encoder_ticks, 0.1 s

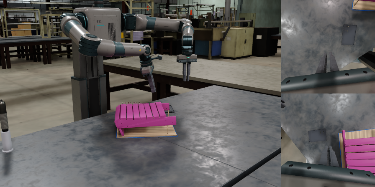R joints 76 20 -96 108 72 -66 -126, 515 58 162, 2 30 -95, 59 -78 -23, 6. L joints 82 65 -99 116 79 -76 24, 505 379 181, 0 0 -100, -48 -88 0, 12. Torso joints 807. Base. Camera 1766 -1172 582, -72 65 -24, 67 74 -1
2909,2273,953,3274,2868,1294,617,6,2978,2792,917,3366,2950,1182,2316,12,807,0,0,2048

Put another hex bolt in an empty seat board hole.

2935,2267,948,3188,3010,1206,579,0,2978,2792,917,3366,2950,1182,2315,12,807,0,0,2048
